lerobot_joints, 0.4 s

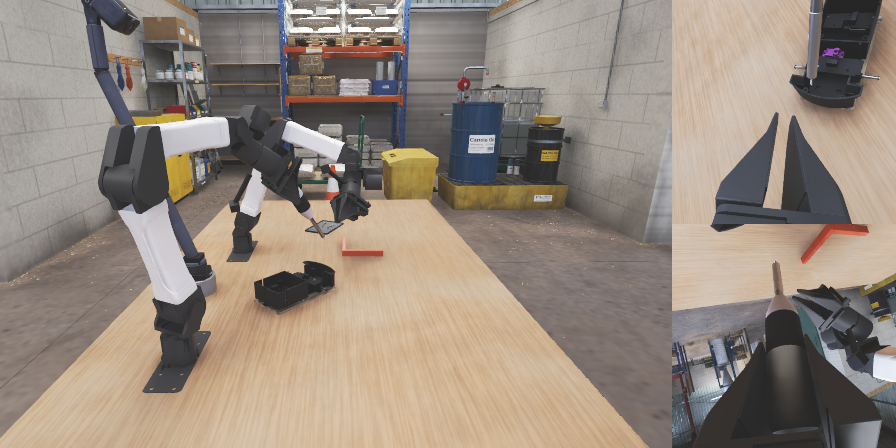R joints 64 -14 102 41 115 26, 263 -1 251, 68 46 -57, -49 87 11, 36. L joints 7 21 91 67 37 53, 378 103 169, -8 -80 -60, -73 46 -50, 12. Camera 368 -1014 498, 0 96 -30, 100 -1 -1
{"right_j1.pos": 64.3, "right_j2.pos": -14.3, "right_j3.pos": 102.2, "right_j4.pos": 40.9, "right_j5.pos": 114.8, "right_j6.pos": 26.2, "right_grip.pos": 48, "left_j1.pos": 6.9, "left_j2.pos": 20.7, "left_j3.pos": 90.9, "left_j4.pos": 67.2, "left_j5.pos": 36.9, "left_j6.pos": 52.7, "left_grip.pos": 16}

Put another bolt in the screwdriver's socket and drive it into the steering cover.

{"right_j1.pos": 61.5, "right_j2.pos": -9.9, "right_j3.pos": 96.3, "right_j4.pos": 49.1, "right_j5.pos": 105.8, "right_j6.pos": 16.9, "right_grip.pos": 35, "left_j1.pos": 7.2, "left_j2.pos": 20.7, "left_j3.pos": 92.2, "left_j4.pos": 65.5, "left_j5.pos": 36.0, "left_j6.pos": 47.4, "left_grip.pos": 7}
